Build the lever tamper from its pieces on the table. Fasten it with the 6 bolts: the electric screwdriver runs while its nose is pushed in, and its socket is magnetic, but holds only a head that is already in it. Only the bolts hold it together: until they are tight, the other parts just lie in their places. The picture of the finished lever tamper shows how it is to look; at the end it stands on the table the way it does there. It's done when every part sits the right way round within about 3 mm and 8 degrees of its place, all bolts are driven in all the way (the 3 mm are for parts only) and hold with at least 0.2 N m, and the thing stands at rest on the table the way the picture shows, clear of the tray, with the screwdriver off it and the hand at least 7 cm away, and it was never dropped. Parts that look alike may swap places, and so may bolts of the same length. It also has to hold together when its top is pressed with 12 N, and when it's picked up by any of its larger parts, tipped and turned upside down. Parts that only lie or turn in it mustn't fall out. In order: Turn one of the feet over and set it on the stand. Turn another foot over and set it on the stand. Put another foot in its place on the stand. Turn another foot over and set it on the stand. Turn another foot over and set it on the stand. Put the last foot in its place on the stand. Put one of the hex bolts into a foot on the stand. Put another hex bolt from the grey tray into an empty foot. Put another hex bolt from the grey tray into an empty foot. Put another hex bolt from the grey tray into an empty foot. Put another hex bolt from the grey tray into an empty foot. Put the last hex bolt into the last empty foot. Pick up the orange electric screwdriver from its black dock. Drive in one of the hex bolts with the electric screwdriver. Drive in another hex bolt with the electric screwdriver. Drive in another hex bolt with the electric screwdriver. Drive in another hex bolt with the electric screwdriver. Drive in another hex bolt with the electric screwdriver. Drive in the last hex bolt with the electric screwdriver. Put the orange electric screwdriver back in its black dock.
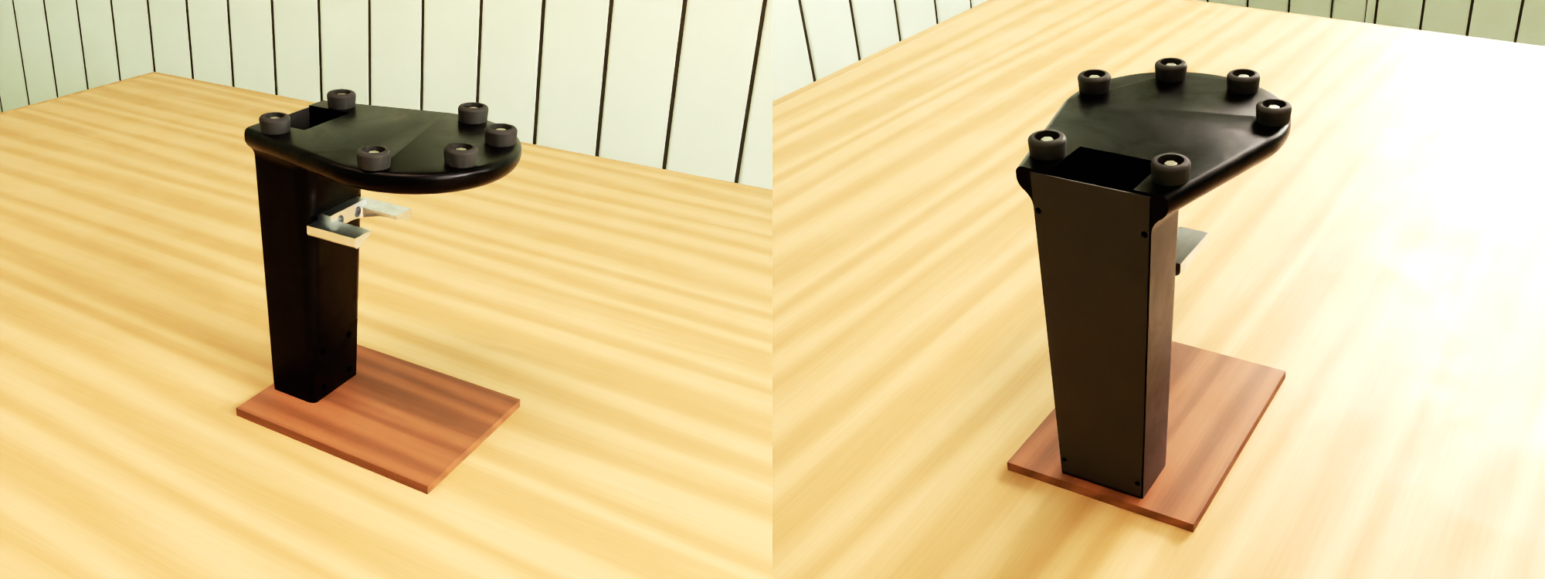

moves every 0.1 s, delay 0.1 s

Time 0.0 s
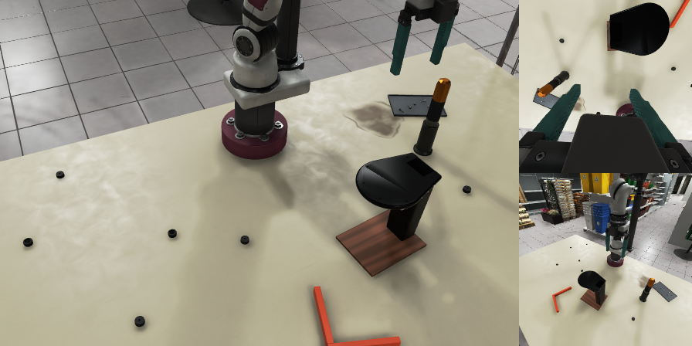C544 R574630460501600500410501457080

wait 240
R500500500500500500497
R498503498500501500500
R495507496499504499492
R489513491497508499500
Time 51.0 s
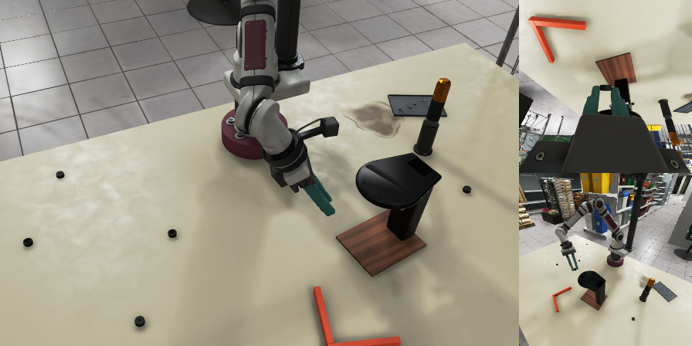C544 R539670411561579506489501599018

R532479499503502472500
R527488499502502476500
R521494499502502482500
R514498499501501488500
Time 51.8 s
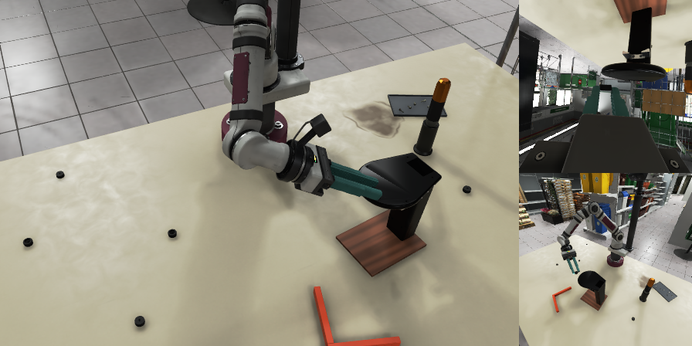C544 R554661411590542506493500600018

hold
hold
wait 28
R501500500
R506500501
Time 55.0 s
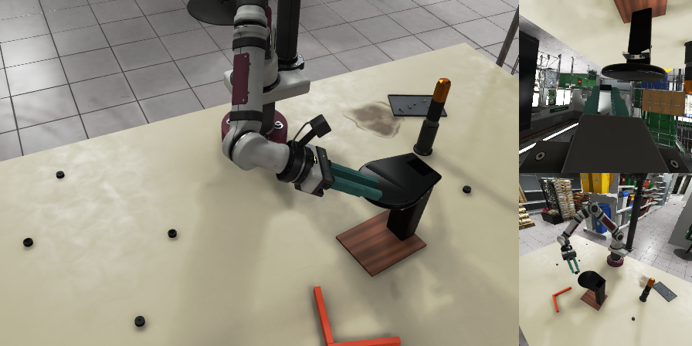C544 R555661411590542506493500600018

R512500502
R520501501
R527502501
R529503501
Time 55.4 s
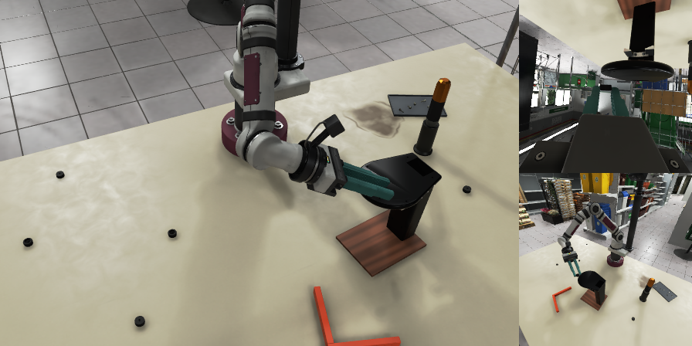C544 R563662411590543507492500600018

R527504501
R518506501
R508509501
R502508500
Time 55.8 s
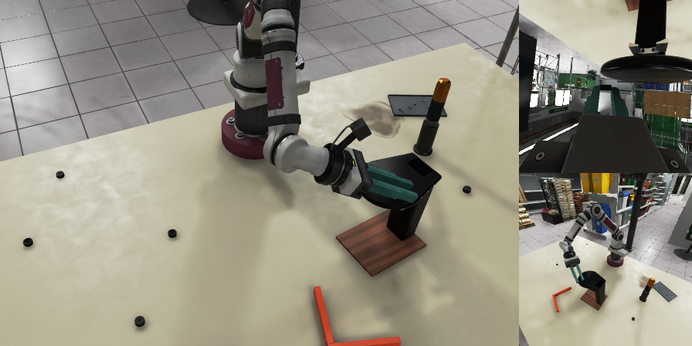C544 R571665412590542506493500600018

R500505500
R499503500
R500503501
R500503501
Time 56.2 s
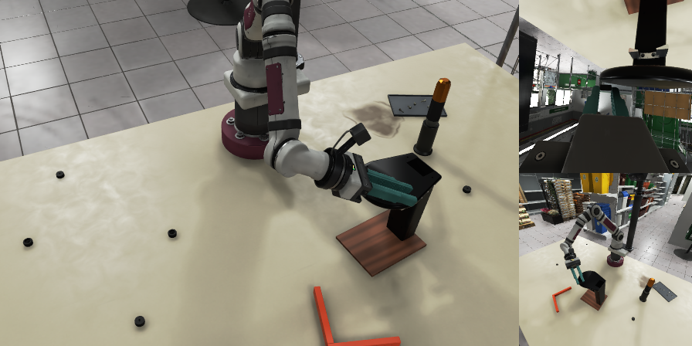C544 R571666412590542506493500600018

R500502500
R499502500
R500502500500500500515
R500502500
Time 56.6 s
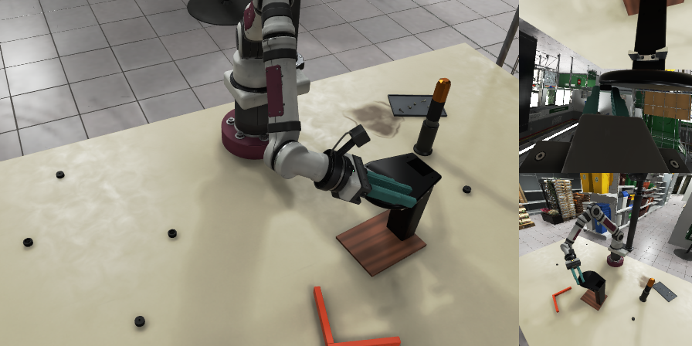C544 R571667412591542506493500600018

R500502500500500501508
hold
hold
hold
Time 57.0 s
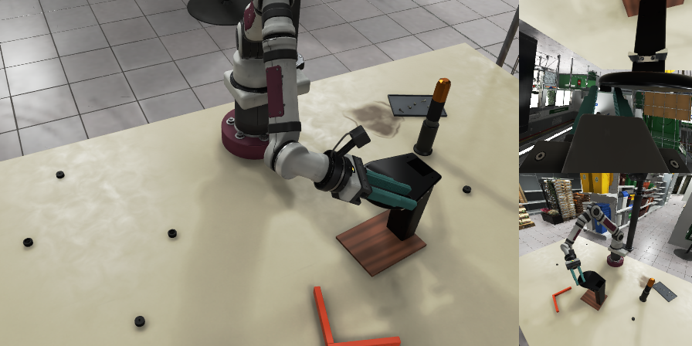C544 R571668412590543506493500600026

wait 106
R500497500
R500491500
R503487502500497502500
R509488507499492507500
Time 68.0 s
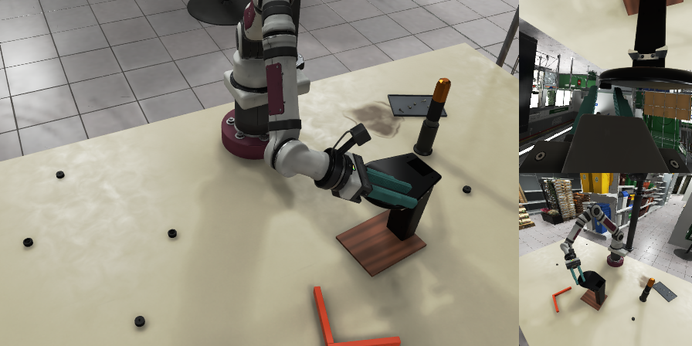C544 R571665412590543507492500600026

R514490511498486511504
R517493514497481515500
R519495516496477516500
R520495516494475515500
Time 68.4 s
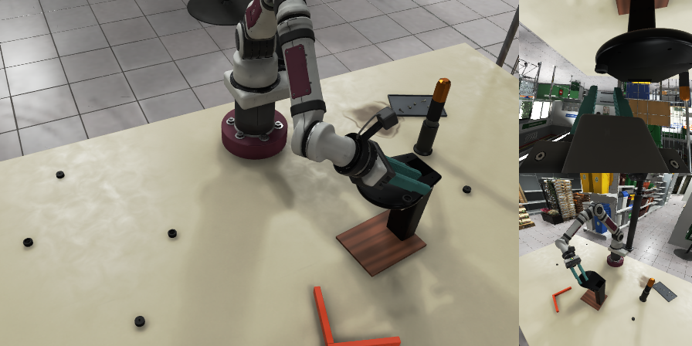C544 R577661418577559524469500595030

R517495515493475514500
R515496515492475513500
R514497514492475511500
R513497513491474509503
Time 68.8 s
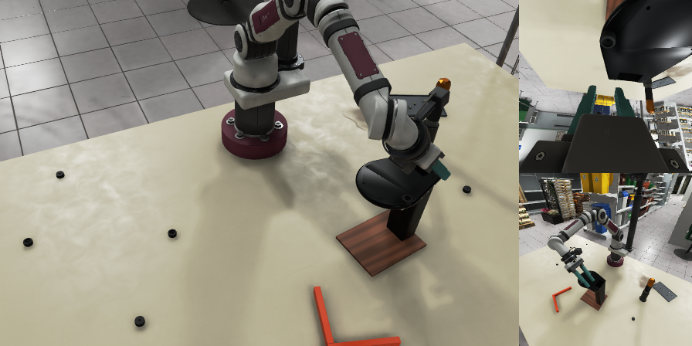C544 R584659424553575539440500580030

R512498513490473508500
R512500512490473507496
R512501511490473506497
R512502510489473505500
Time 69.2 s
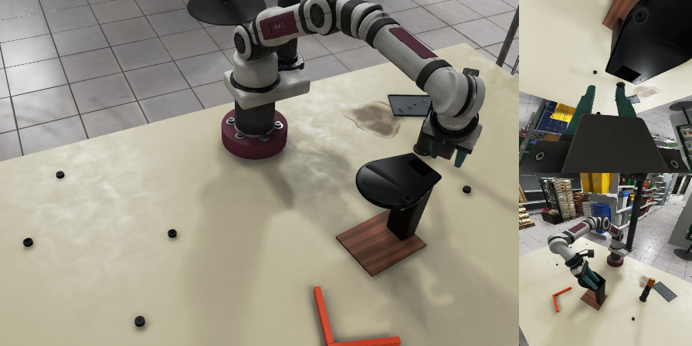C544 R590658430522588543411501545029

R512503509489473503500
R512503509489473502500
R511504509489473501500
R511506508490472500500
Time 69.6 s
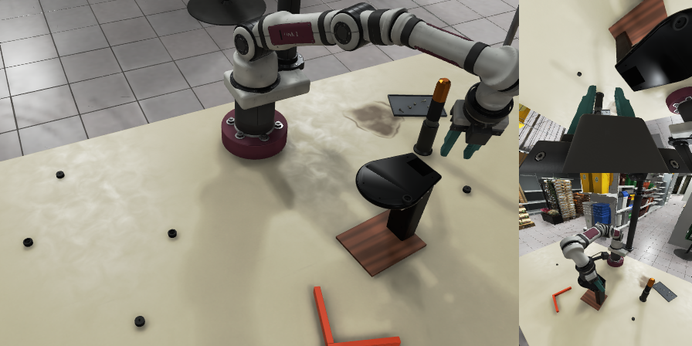C544 R595660434503595532400501506030

R511507507490472499500
R511508507490473498500
R512508508490472497500
R512508508491472496500
